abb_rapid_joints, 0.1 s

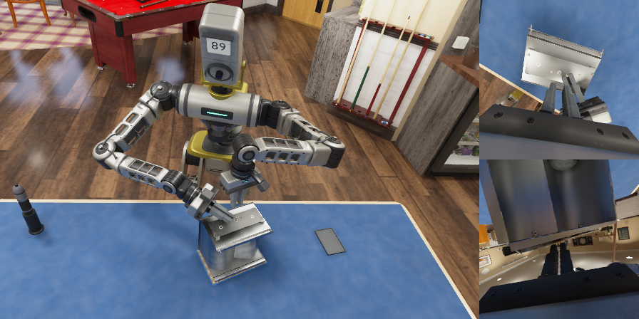R joints 61 28 -74 105 -107 26 -8, 449 113 968, 25 92 -30, -97 26 0, 6. L joints 100 36 -82 100 -80 101 -75, 431 129 1028, 1 -1 -100, 62 -78 1, 13. Torso joints 374. Base. Camera 1120 155 1759, -77 -4 -63, -14 98 11
T_ROB_R: MoveAbsJ [60.9,27.9,-73.7,105.0,-107.1,25.8,-7.8], vmax, fine, tool0;
T_ROB_R: g_MoveTo 6.0;
T_ROB_L: MoveAbsJ [99.7,35.7,-82.0,100.3,-79.9,101.4,-75.3], vmax, fine, tool0;
T_ROB_L: g_MoveTo 13.2;
Set_torso [374.2];
Set_base [0.0,0.0,0.0];

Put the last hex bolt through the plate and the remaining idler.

T_ROB_R: MoveAbsJ [60.9,27.7,-74.0,104.7,-107.1,26.2,-7.7], vmax, fine, tool0;
T_ROB_R: g_MoveTo 0.1;
T_ROB_L: MoveAbsJ [99.7,35.7,-82.0,100.1,-79.9,101.4,-75.5], vmax, fine, tool0;
Set_base [-0.2,0.0,0.0];
